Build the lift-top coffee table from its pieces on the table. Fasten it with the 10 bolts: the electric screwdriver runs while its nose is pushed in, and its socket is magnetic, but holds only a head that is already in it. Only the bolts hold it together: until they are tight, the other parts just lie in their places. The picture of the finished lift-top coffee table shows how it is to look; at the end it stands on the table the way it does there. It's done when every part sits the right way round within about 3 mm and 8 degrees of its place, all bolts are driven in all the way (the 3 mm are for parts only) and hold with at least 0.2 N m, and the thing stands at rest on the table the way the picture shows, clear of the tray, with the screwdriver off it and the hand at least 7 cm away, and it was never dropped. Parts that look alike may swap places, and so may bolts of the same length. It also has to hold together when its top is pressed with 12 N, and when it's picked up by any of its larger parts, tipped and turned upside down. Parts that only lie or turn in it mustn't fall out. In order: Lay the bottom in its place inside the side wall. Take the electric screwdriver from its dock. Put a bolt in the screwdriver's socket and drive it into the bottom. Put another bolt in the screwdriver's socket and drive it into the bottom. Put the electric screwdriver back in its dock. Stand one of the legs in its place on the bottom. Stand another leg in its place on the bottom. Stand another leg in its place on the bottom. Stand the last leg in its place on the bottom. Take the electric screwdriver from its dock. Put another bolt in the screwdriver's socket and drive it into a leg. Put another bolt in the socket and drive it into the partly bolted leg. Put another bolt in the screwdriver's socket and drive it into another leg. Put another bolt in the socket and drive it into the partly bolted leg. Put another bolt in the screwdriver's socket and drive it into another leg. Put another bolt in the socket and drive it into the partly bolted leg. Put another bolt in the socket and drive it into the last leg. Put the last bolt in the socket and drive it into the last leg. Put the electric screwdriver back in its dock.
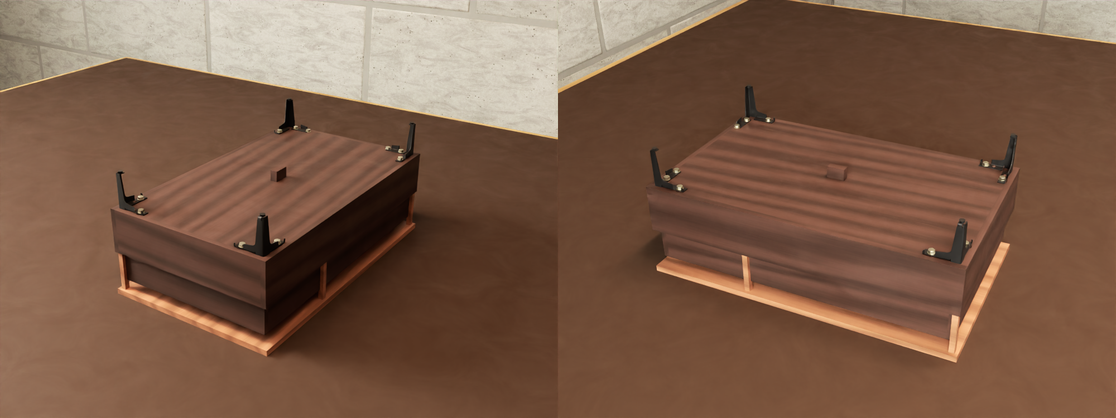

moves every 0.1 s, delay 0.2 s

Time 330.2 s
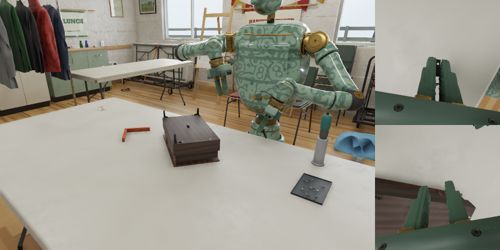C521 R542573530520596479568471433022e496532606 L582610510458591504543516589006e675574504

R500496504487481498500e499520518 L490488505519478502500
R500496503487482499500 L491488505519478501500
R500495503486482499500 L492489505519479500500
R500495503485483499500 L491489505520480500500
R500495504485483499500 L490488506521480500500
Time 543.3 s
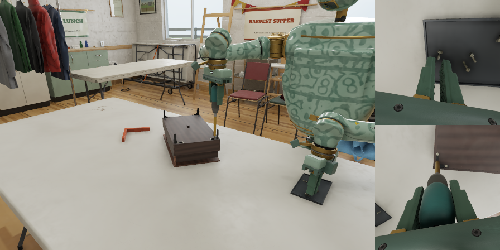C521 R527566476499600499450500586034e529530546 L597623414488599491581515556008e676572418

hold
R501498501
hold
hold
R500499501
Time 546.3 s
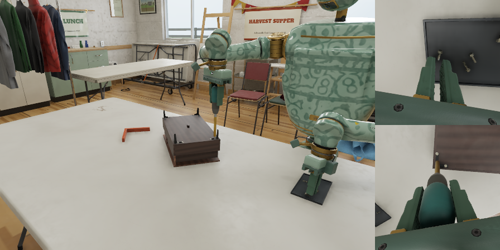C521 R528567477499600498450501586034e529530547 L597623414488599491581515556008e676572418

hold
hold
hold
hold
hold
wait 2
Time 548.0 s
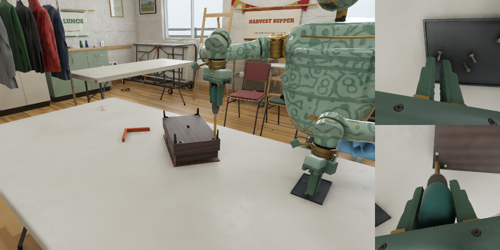C521 R528567477499600499450501586034e529530547 L597623414488599491581515556008e676572418

hold
hold
hold
hold
R501500501 L500502500
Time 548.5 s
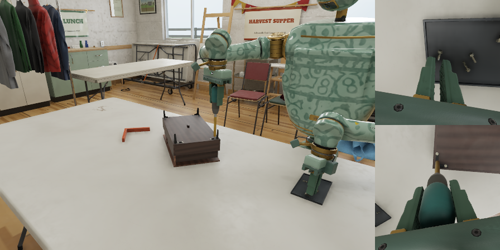C521 R528567477499600498450501586034e529530547 L597623414488599491581515556008e676572418

R501502501 L500505500500499500500
R501503501 L500506501500498500500
R501503501 L500505501
R501503501 L500503500
R500505501501500500500 L500501500500500500503
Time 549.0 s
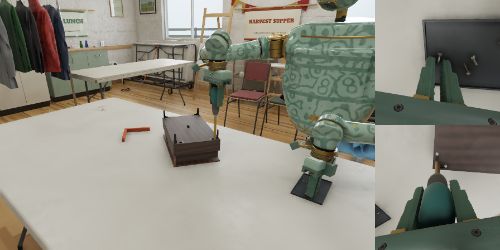C521 R528568477499600498450501586034e529531547 L597625414488599491581515557008e676573418

R500505501 L501500501500500500503
R500504501 L502500502500500500496
R500504501 L503500502
hold
R500504501
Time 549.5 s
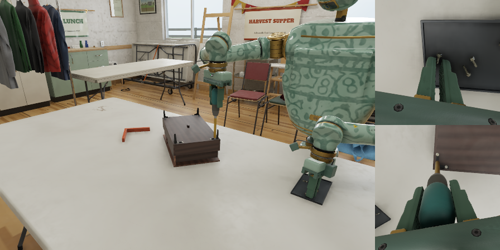C521 R528569477499600498450501586034e529532547 L598626414488599491580515558005e677573419

hold
hold
R500504501
L500500500502500498500
L499500500504500494500
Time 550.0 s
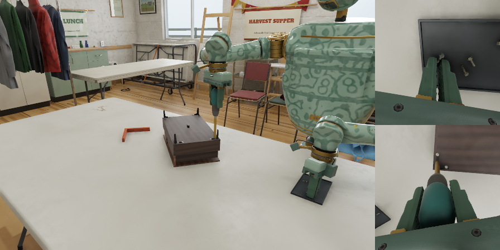C521 R528569477499600498450501586034e529532547 L598626414488599491580515558005e677573419

R499504501 L499500500505500492500
L499501501506500492500
L500501501504500495500
L500500500502500498500
hold
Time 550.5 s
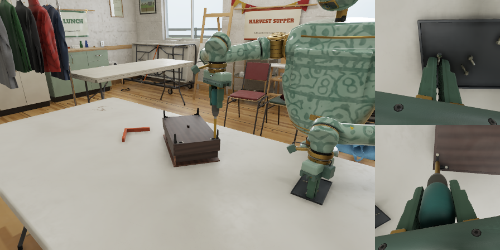C521 R528570477499600498449501586034e529532547 L598627414498600498581502558005e671571419

hold
L499500500499500500495
R500503501
L500500500
hold
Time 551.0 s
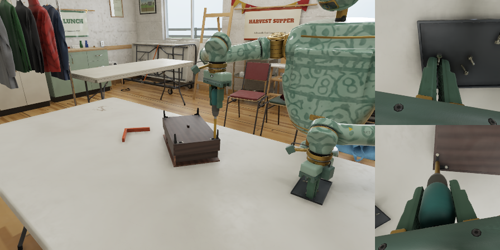C521 R528570477499600498449501586034e529532547 L598627414500600500581500558002e670570419

hold
R500504501
hold
hold
hold
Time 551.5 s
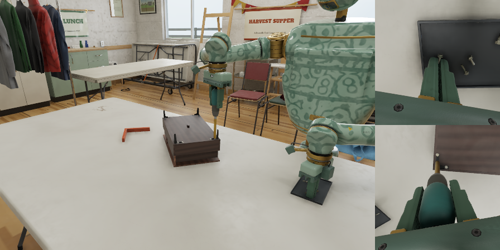C521 R528570477499600498449501586034e529532547 L598627414500600500581500558001e670570419

R500503500
hold
hold
hold
hold
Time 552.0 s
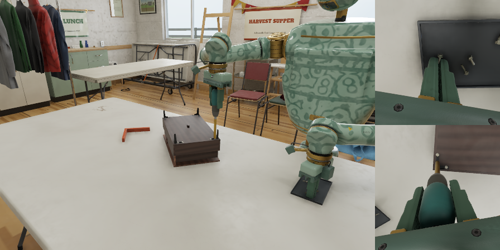C521 R528570477499600499449500586034e529532547 L598627414500600500581500558001e670570419

R500504501
hold
hold
hold
hold
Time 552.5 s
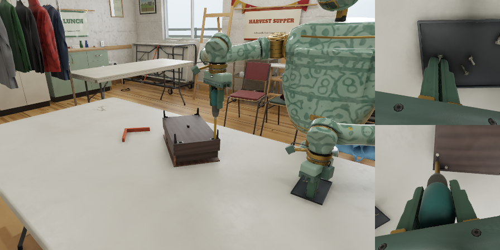C521 R528570477499600499449501586034e529532547 L598627414500600500581500558001e670570419

R500504502
hold
hold
R500503501
hold
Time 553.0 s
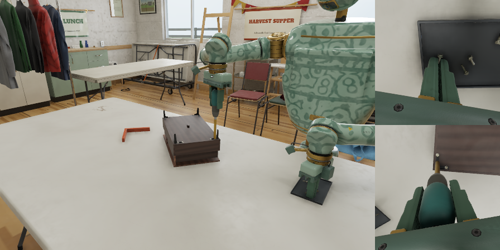C521 R528570477499600498449501586034e529533547 L598627414500600500581500558001e670570419

hold
hold
hold
R500503500
hold
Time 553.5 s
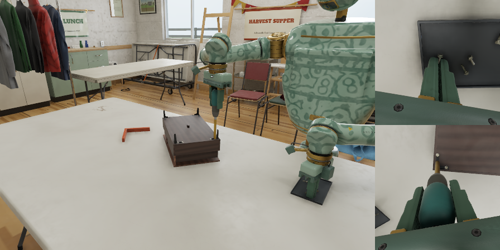C521 R528570477499600498449501586034e529533547 L598627414500600500581500558001e670570419

hold
hold
hold
hold
hold
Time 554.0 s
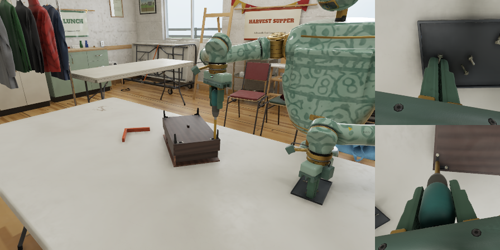C521 R528570477499600499449500586034e529532547 L598627414500600500581500558001e670570419

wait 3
R499503501500499500500
R499501501500497500500
R499491501501496500500
R499476500
R499473500500500501500
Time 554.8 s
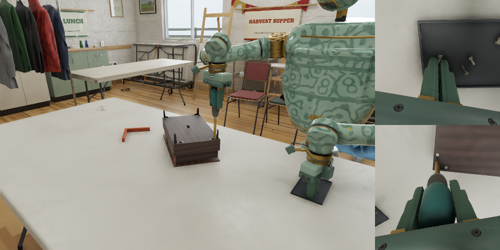C521 R528570477499600499447501585034e529532547 L598627414500600500581500558001e670570419

R500485500
hold
hold
hold
hold
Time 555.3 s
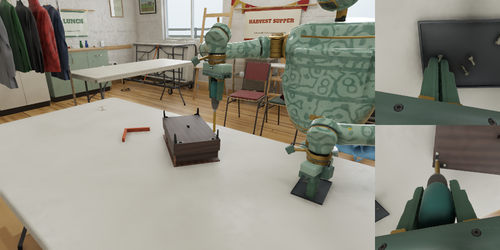C521 R527562477499600499446500584034e529527546 L598627414500600500581500558001e670570419

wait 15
R501498500
R501495500 L500497501
R501491501499501499500 L499494501501500500500
R503487501498504498500 L496487504502500501500
R505485500497508497500 L492480509503500503500
R507487500495513495500 L485476517506499506500
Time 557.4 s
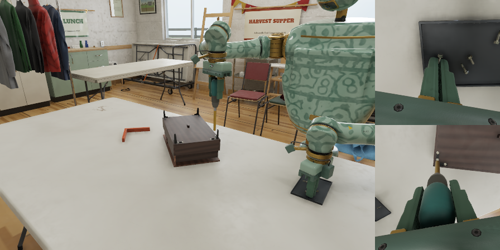C521 R527560477500600498447501585034e529526546 L597625415500600501581500558001e670570419

R510490500493518492500 L478475524510499508500
R511492500493521490500 L473473529512499509500
R511493500494521489500 L470471531513499510500
R511494500494521489500 L469471532513499510500
R511494499494522488500 L470471532513499510500
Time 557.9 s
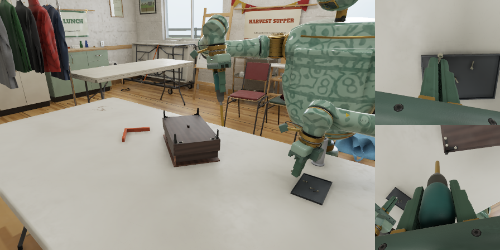C521 R532555476510598486477516596034e528524551 L586612426487598516580501560001e666568419

R512493500495522487500 L470471533513499511500
R512493500496521486500 L470470532513499511500e485502513
R512493500496520485500 L471468530513499511500
R511493500497520485500 L471468529512499510500
R510493501497518485500 L471471528512499510500
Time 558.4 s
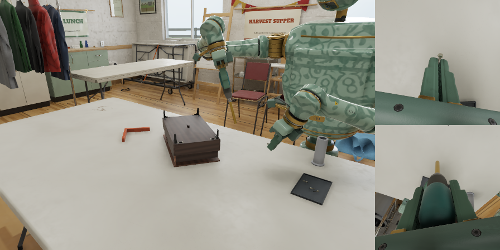C521 R537552475522593470518526595034e529525560 L572597443471588537579500561001e658567424

R509494501498516486500 L474475525511499509500
R507495501499511490500 L481482517508499507500
R504496500499506494500 L489488510504499505500
R503498500 L496494504502499502500
R502499500500501499500
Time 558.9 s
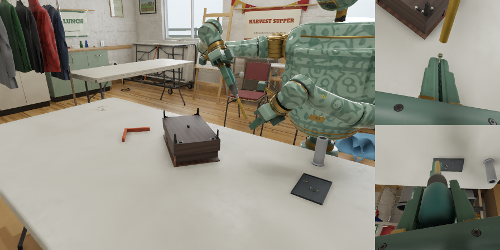C521 R542549475534584457552521582034e530526567 L557583456458573554578500562001e650566430

hold
hold
R500498501
hold
hold
hold
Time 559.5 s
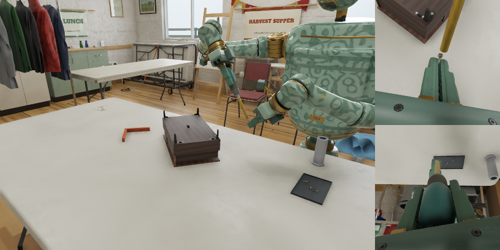C521 R543549475535583456555520581034e530526568 L556582457456571555578500563001e649566431

hold
hold
hold
hold
L500499501
hold
hold
L501499500
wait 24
L500498501
L500496502
L500496503
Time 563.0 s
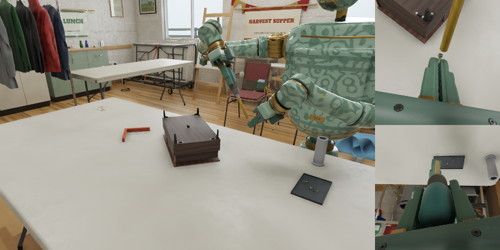C521 R543549475535583456555520581034e530526568 L556582457456571555578500563001e649566431

L500496503
L500496502
L500496501
L500497502
L500498503
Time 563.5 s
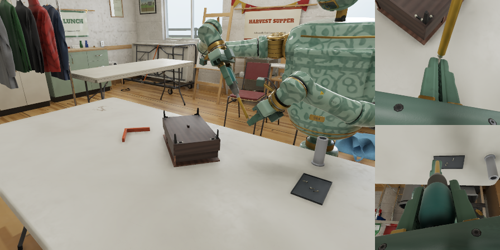C521 R542549475535583456555520581034e530526568 L556580458456572554578500563001e648565430

L499498503
L498498501
L499497500
L502496500
L502496501
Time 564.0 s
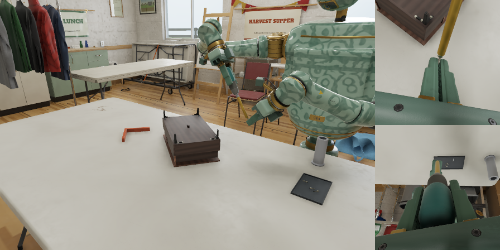C521 R542548475534583456555520581034e530526568 L556580459456572554578500563001e648564431

L500498502
R501501500496491505500 L499499502
R501501499489477512500
R502501499485469517500
R502501499484466518500
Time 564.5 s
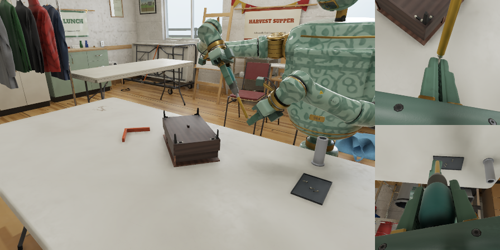C521 R542548475535583456545527585034e530526568 L556580459456572554578500563001e648564431

R502501500484466518500
R502501500485466518500
R502501500485466518500
R501502500484466518500
R501502500489476513500
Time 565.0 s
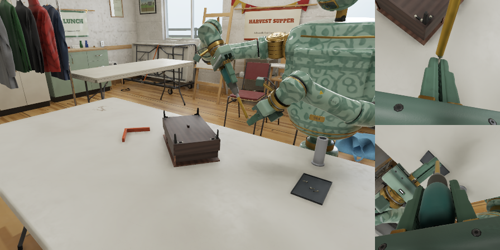C521 R542549476535582454476555580034e530531567 L556580459456572554578500563001e648565431

R501501500497493504500 L499497502
R502501500502504498500 L499496502
R502501500504507496500
R502501500503505497500
L500497501
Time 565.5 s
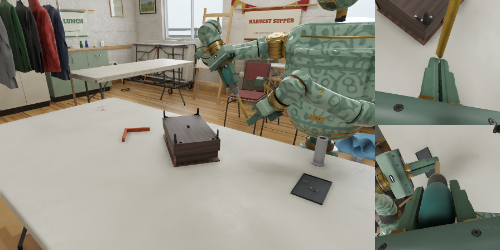C521 R542549476535581453451558565034e530533566 L556580459456572554578500563001e648564431

hold
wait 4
L500496501
L500496500
L499496501
R502502500501500500500 L499496502
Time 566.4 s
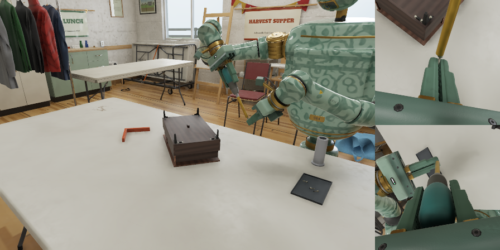C521 R542549476535581453456558568034e530533566 L556580459456572554578500563001e648564431

L498496501
hold
L500495501
L502495501
L501496503
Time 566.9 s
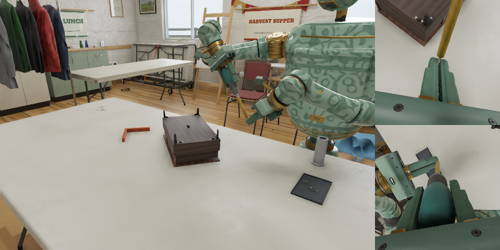C521 R542549476535581454456558569034e530533566 L555579459456572554578500563001e647564431

L499497504
L499497502
R501501499501502500500 L500496500
R502501499506513493500 L500496500
R501501500512526486500
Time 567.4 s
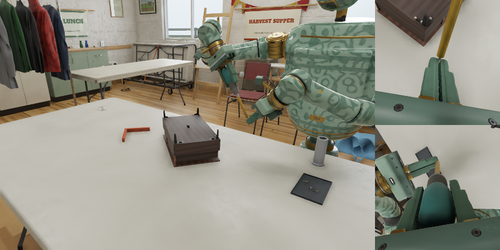C521 R542549476535581454457558569034e530533566 L555579459456572554578500563001e647564431

R501501500515532483500
R502501499516534482500
R502501499516534482500
R501501499516534482500
R501502500516534482500
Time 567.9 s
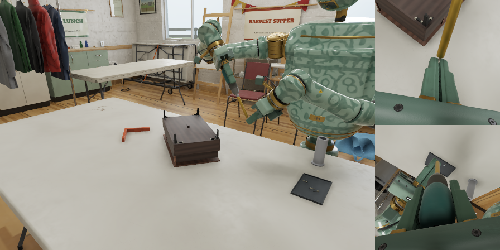C521 R542548476535582454514544589034e530530568 L555579459456572554578500563001e647564430

R501502500515532483500
R501502500509518490500 L500496501
R501501499502502499500
R502502499498495504500 L499496501
R502502500498493504500
